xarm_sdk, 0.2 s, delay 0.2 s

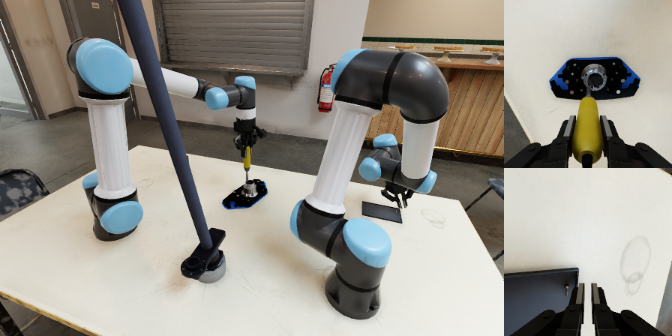R 524 -595 50, 3 -44 -90, 7 -90 44, 8. L 446 42 208, 2 -1 -100, -94 34 -2, 29. Camera -506 -309 682, 83 28 -48, 33 -94 1
right.set_servo_cartesian([523.6, -595.2, 50.1, 154.0, 0.0, 4.3])
right.set_gripper_position(80)
left.set_servo_cartesian([446.3, 42.4, 207.6, -178.8, -0.4, -109.8])
left.set_gripper_position(289)

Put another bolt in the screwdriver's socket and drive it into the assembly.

right.set_gripper_position(90)
left.set_servo_cartesian([446.2, 42.2, 206.2, -178.8, -0.5, -109.7])
left.set_gripper_position(195)
